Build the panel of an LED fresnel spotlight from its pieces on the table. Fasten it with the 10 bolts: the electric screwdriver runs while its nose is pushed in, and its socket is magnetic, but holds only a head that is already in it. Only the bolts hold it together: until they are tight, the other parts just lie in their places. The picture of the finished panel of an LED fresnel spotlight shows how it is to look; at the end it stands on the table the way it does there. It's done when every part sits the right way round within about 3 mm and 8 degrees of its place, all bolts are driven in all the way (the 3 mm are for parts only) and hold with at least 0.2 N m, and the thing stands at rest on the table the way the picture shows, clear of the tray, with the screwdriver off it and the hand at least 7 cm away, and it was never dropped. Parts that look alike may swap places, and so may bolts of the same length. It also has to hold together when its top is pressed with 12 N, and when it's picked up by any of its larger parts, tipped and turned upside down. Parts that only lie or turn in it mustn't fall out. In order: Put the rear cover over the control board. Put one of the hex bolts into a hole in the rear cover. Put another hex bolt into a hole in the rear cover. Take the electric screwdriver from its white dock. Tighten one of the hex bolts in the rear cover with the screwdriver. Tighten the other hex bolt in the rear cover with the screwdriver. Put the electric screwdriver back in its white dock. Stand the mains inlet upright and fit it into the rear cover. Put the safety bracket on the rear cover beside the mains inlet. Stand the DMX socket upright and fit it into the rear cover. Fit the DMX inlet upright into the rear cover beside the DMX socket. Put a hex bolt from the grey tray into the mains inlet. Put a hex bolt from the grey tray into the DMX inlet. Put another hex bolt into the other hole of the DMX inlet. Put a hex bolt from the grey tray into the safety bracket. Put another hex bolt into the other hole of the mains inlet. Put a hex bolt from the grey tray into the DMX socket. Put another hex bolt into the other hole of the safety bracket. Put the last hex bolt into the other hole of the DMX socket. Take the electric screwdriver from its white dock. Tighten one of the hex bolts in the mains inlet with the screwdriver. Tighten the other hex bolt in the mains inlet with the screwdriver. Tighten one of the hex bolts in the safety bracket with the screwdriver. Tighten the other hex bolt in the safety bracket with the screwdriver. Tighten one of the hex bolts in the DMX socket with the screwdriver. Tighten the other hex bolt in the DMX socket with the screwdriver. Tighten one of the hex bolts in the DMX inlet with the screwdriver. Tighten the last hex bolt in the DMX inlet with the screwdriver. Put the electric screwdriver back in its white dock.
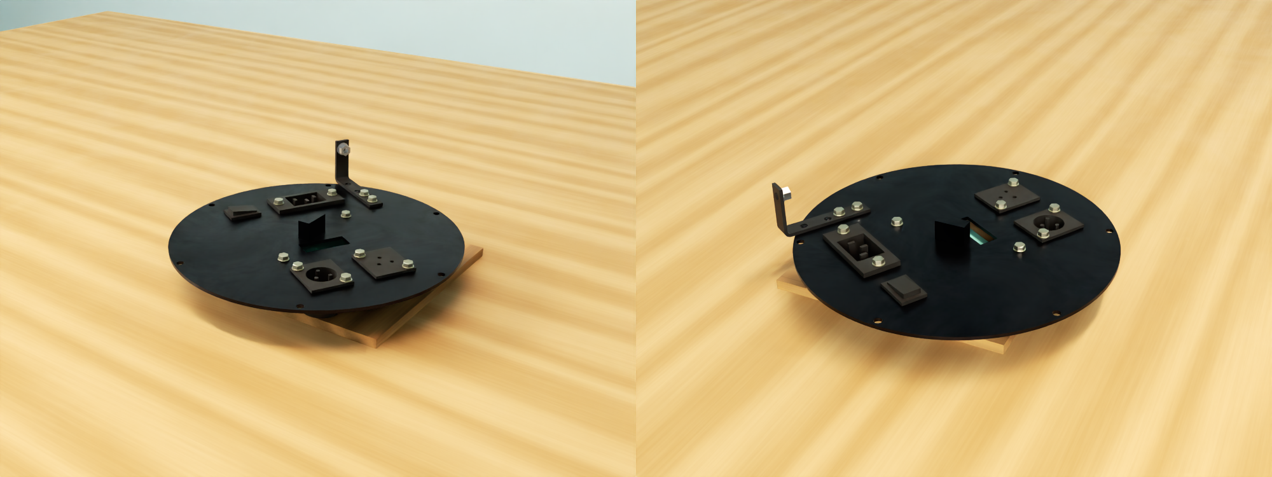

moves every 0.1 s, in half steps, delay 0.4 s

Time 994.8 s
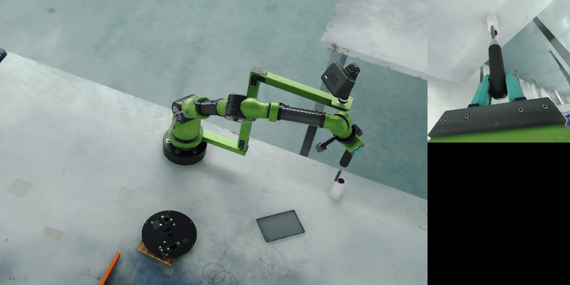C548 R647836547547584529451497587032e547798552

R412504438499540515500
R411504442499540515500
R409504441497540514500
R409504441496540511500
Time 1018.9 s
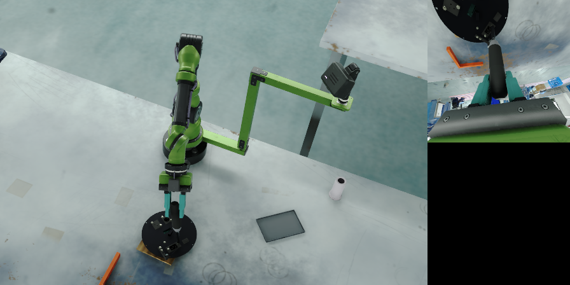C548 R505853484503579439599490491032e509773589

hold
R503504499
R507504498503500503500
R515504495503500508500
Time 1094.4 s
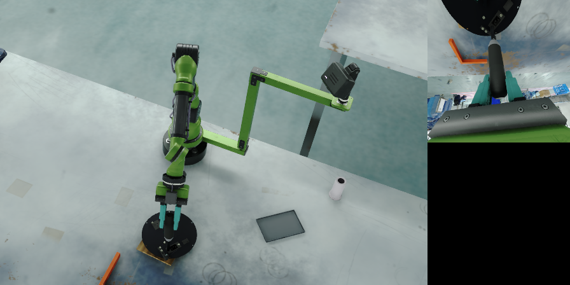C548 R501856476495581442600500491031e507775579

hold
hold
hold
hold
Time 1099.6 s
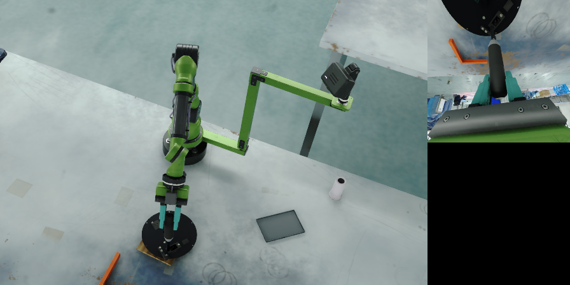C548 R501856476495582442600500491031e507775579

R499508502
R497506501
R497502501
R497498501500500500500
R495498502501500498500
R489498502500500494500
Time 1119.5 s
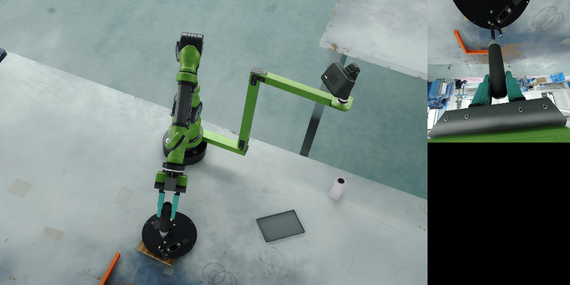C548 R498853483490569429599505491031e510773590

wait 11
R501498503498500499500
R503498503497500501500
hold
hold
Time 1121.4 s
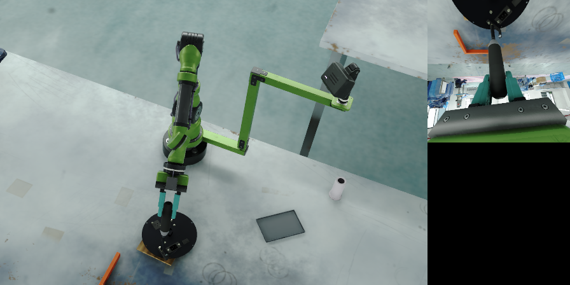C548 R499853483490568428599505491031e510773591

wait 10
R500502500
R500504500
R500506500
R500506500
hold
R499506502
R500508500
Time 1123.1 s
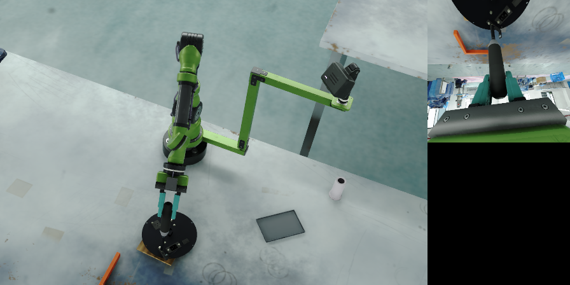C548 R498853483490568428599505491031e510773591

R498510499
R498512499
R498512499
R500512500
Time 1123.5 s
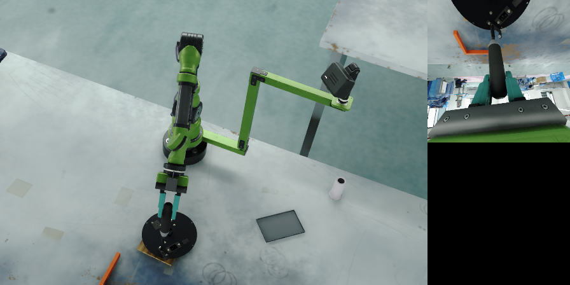C548 R499854483490568428599505491031e510773590

R496510499
R492510493508500497500
R487510484514500491500
R485510477519500490500
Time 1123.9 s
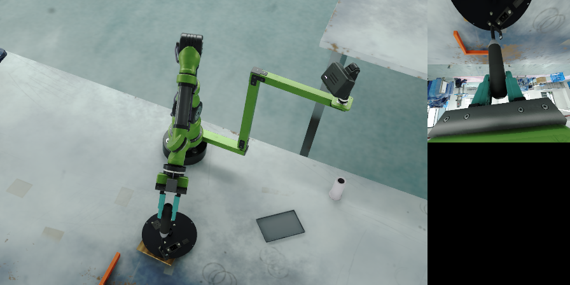C548 R499855483490568428599506491031e509773590

R488512474520500493500
R492514476519500495500
R493516478517500496500
R496516488511500498500
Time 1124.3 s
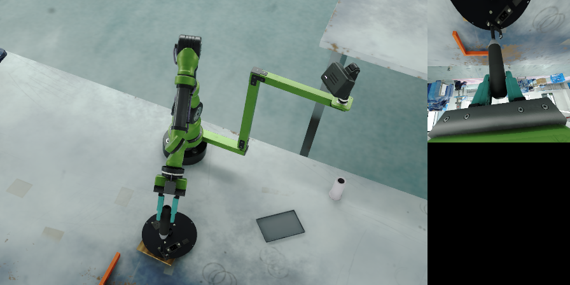C548 R497855481492571430600503491031e508773587

hold
R499516502501500498500
hold
hold
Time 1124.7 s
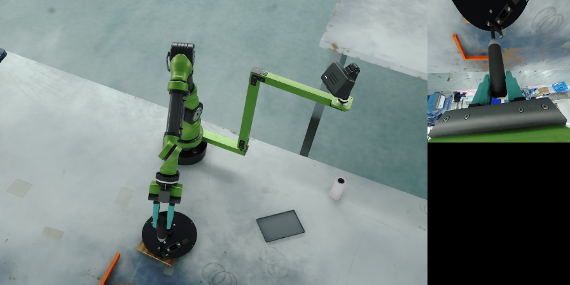C548 R495855475495580441600500492031e503775579

hold
hold
hold
Re510502491
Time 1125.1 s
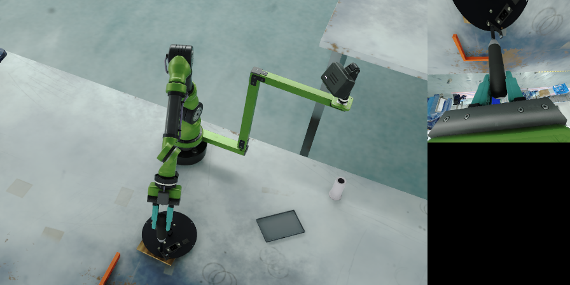C548 R495855475496581442600500492031e502775578

hold
hold
hold
hold
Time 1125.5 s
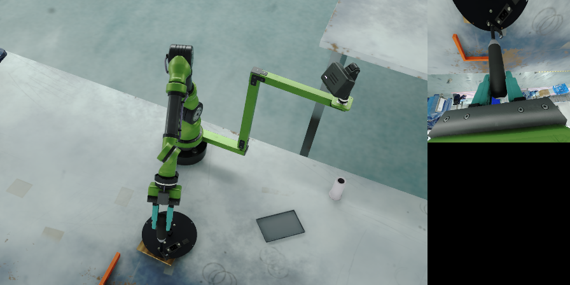C548 R495855475496581442600500492031e502775578

R502518501
hold
hold
hold
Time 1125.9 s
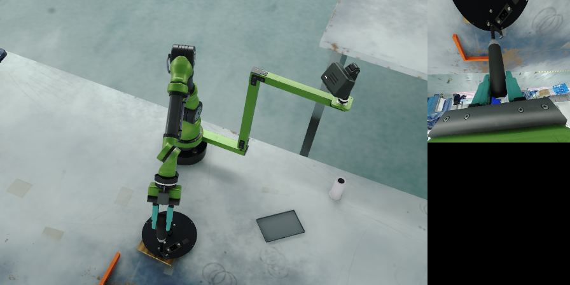C548 R495855475496581442600500492031e504775578

R501520503
hold
hold
hold
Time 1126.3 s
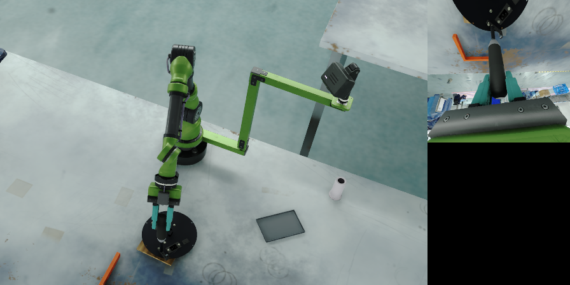C548 R495855474495581442600500492031e504775578

hold
R501522503
hold
hold
hold
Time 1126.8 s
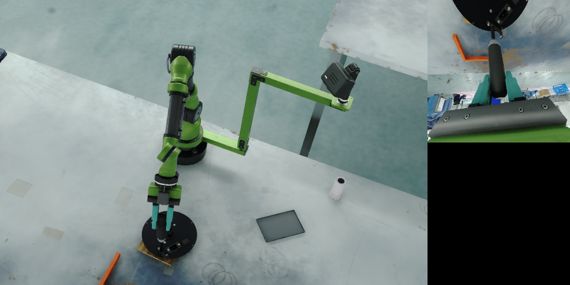C548 R495855475495581442600500492031e504775578

hold
hold
hold
hold
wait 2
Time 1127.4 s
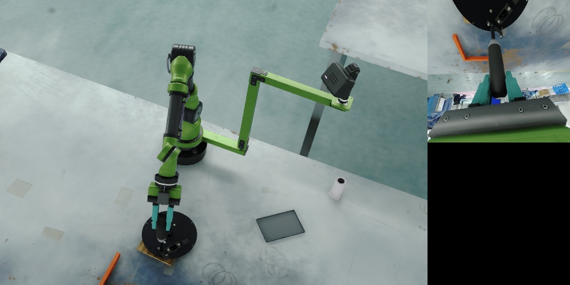C548 R495855475495581442600500492031e504775578

hold
hold
hold
hold
hold
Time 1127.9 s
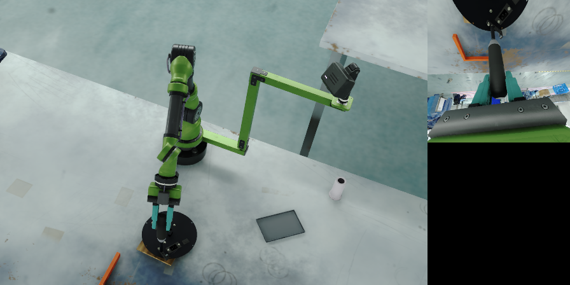C548 R495855475495581441600500492031e504775578

hold
hold
R501516503
R501508503
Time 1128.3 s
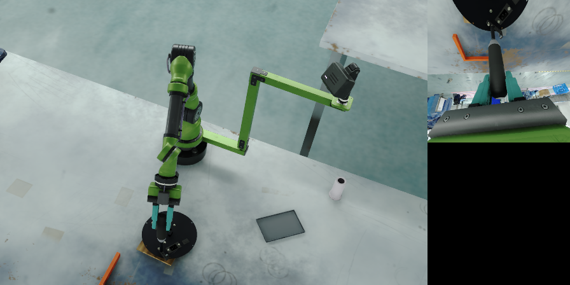C548 R495855475495581441600500492031e504775578

R502504501
R502500501
R502498501
R502494501
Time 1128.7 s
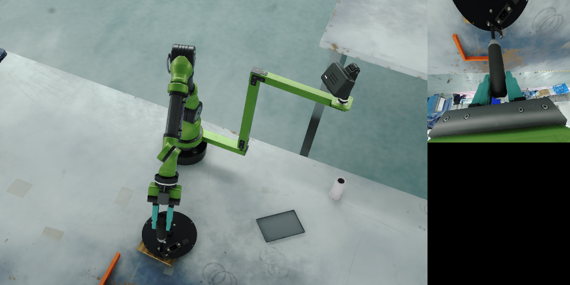C548 R495855475495581441600500492031e504775578

R500492500
R497488501
R493490506
R489492511
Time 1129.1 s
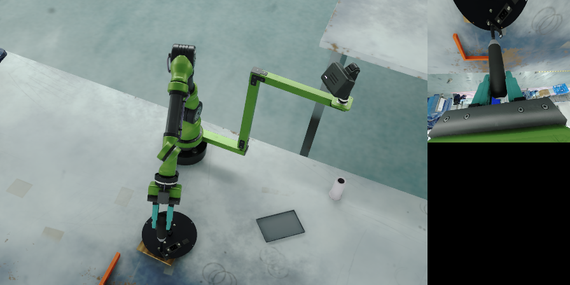C548 R495854475496581442600500492031e504775579

R487494512
R488496510
hold
hold
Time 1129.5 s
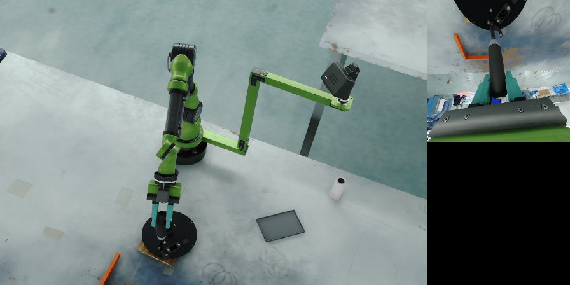C548 R495852475496581442600499492031e504775580

hold
hold
hold
hold
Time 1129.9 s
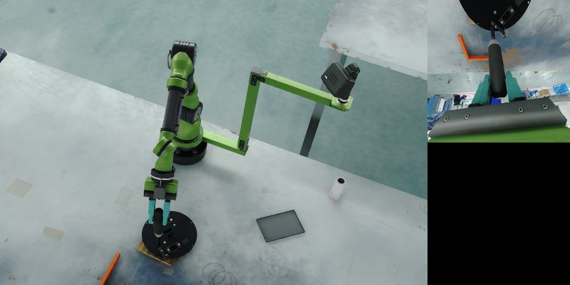C548 R493852477496581442600499492031e504774581

hold
hold
hold
hold
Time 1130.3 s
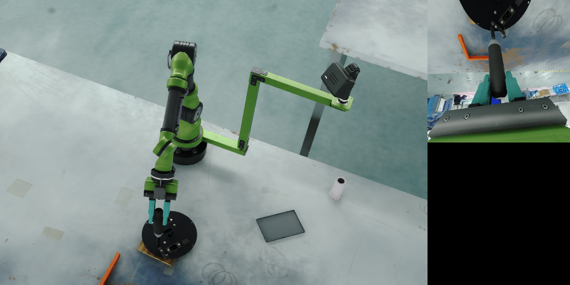C548 R492852477496581442600499492031e504774581

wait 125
R501498496502500501500
R506498490504500501500
R513502483506500502500
R515504482508500501500
R513504483506500500500
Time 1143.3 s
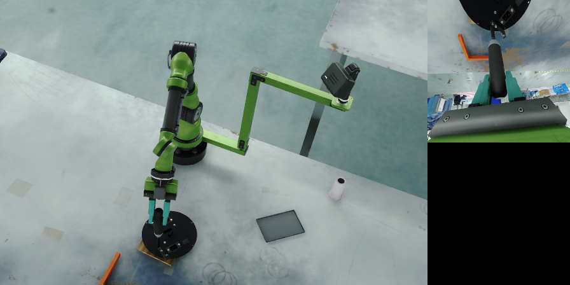C548 R492852477496581442600499492031e504774581

R509504486504500501500
R505502491
R501500498502500501500
hold
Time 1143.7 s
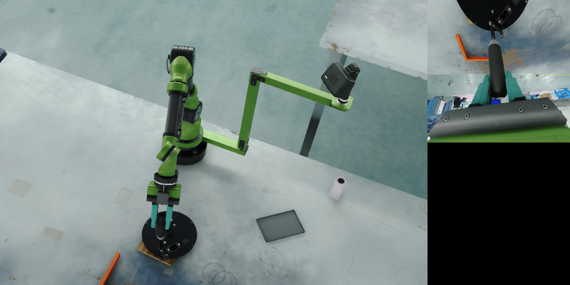C548 R495852474495584446600501492031e504775577

hold
hold
hold
hold
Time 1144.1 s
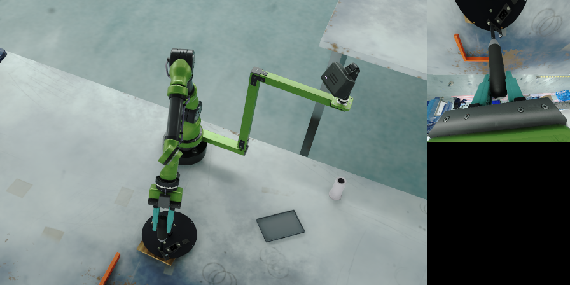C548 R496853472494585448600502492031e503776575

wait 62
R503498499
R504498500499500502500
hold
hold
hold
hold
hold
hold
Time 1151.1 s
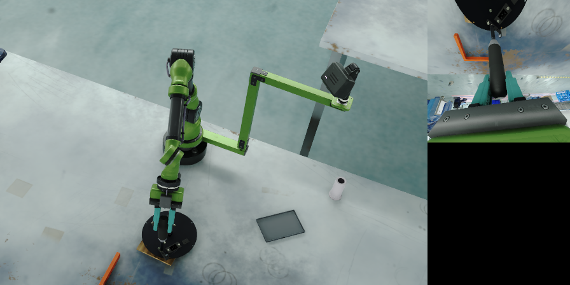C548 R496853472494585447600502492031e504776575

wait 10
R500502500
R500504500
R500506500
R500506500
hold
hold
hold
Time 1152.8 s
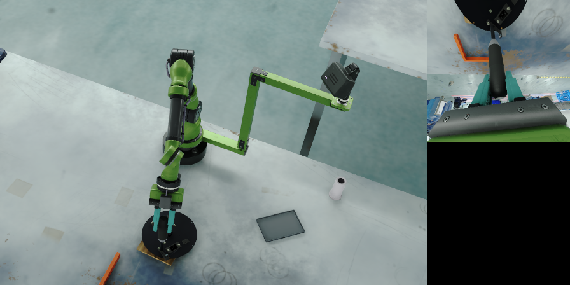C548 R496853472494585447600502492031e504776575

hold
hold
hold
hold
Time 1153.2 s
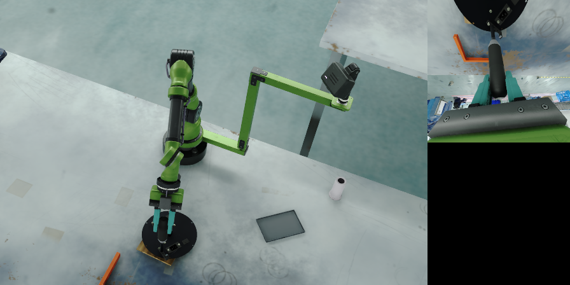C548 R496854472494585447600502492031e504776574

hold
hold
hold
hold
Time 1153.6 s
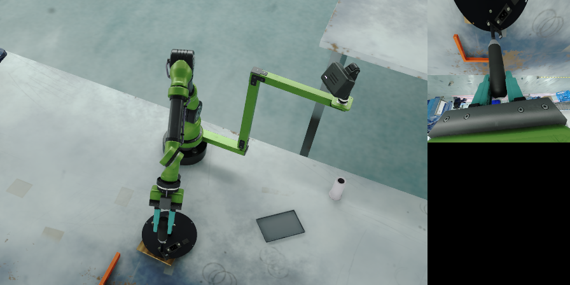C548 R496854472494585448600502492031e504776574

hold
hold
hold
hold
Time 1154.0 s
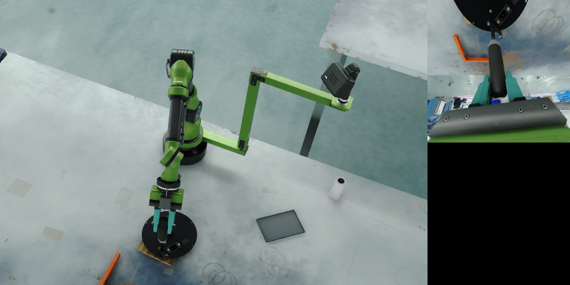C548 R496854472494585448600502492031e504776574

hold
hold
hold
hold
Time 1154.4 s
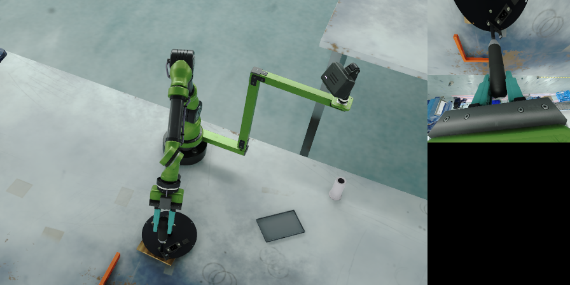C548 R496854472494585448600502492031e504776574

hold
hold
hold
hold
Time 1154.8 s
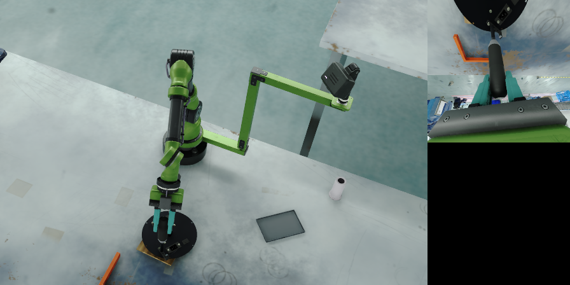C548 R496854472494585448600502492031e504776574

hold
hold
hold
hold
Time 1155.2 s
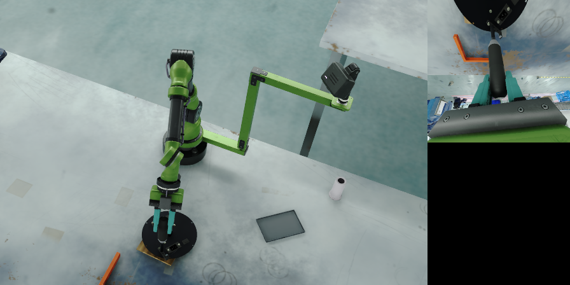C548 R496854472494585448600502492031e504776574

hold
hold
hold
hold
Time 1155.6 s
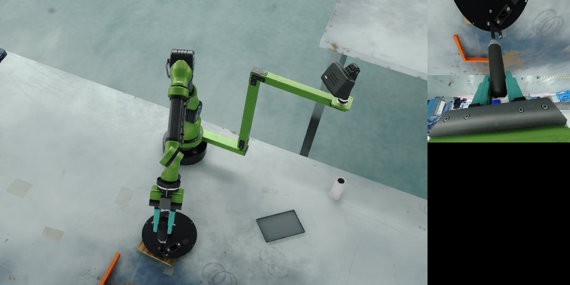C548 R496854472494585448600502492031e504776574

hold
hold
hold
hold
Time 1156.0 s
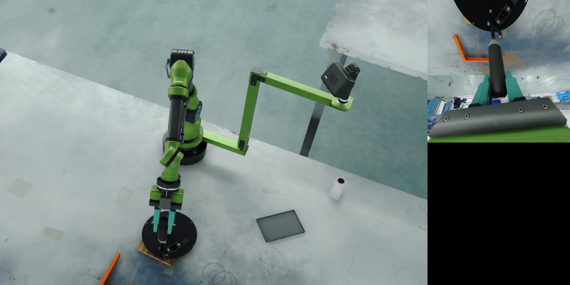C548 R496854472494585448600502492031e504776574

hold
hold
hold
hold
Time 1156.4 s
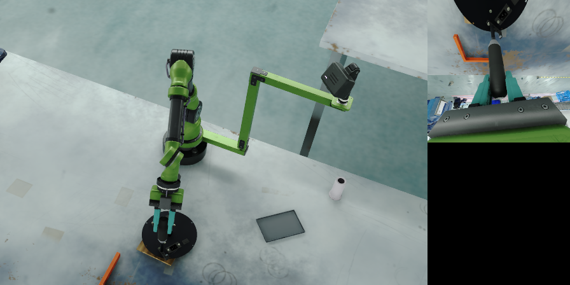C548 R496854472494585448600502492031e504776574

hold
hold
hold
hold
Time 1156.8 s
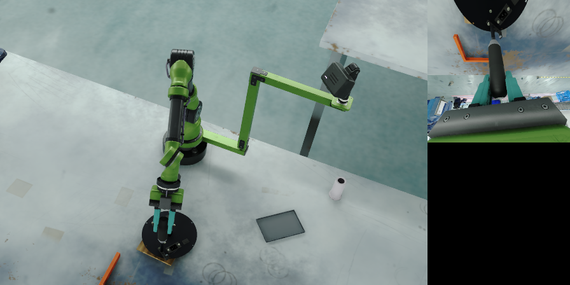C548 R496854472494585448600502492031e504776574

hold
hold
hold
hold
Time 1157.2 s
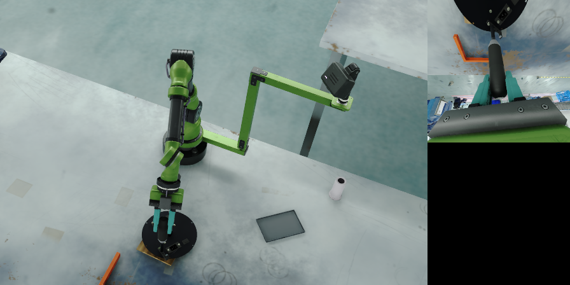C548 R496854472494585448600502492031e504776574

hold
hold
hold
hold
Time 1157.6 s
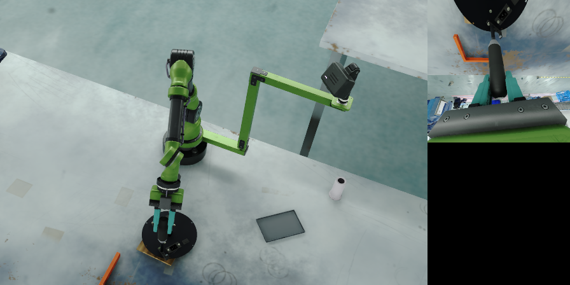C548 R496854472494585448600502492031e504776574

hold
hold
hold
hold
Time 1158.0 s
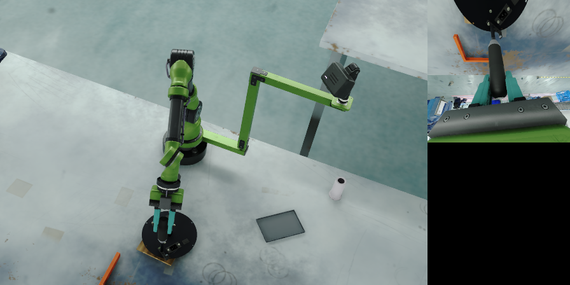C548 R496854472494585448600502492031e504776574

hold
hold
hold
hold
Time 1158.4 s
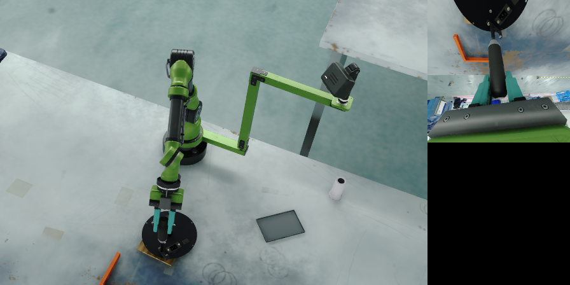C548 R496854472494585448600502492031e504776574

hold
hold
hold
hold
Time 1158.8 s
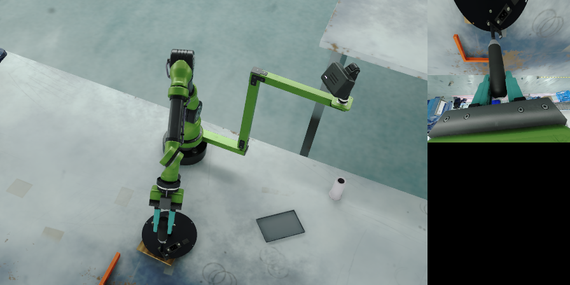C548 R496854472494585448600502492031e504776574

hold
hold
hold
hold
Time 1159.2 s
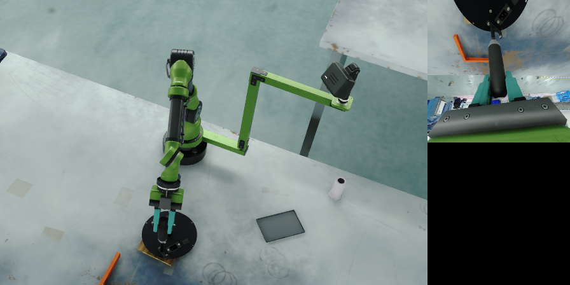C548 R496854472494585448600502492031e504776574

hold
R499500502
R501502503
R501504503
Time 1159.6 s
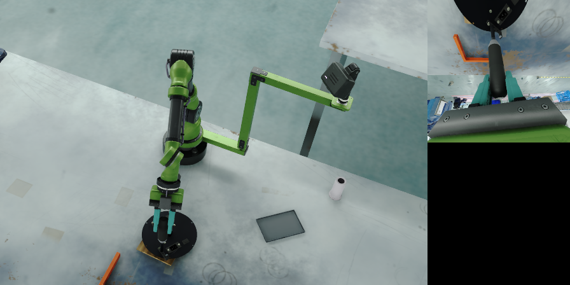C548 R496854472494585448600502492031e504776574

R501508503
R501510503
R500510504
R500510504
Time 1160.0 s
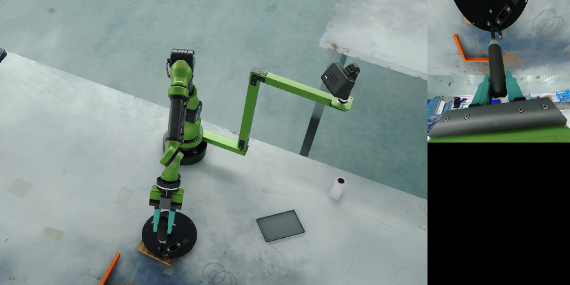C548 R496854472493585447600503492031e504776574

hold
R499510504501500498500
R497510507499500497500
R496510509497500497500
